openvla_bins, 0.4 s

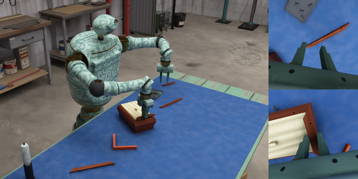R 64 153 1838, -2 89 46, 47 41 -78, 20. L 211 -63 2151, -2 89 46, 100 5 -5, 34. Base. Camera 1087, 2 -89 -45

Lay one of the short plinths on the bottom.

127 134 132 129 127 129 29 128 128 128 128 128 128 80 128 128 128
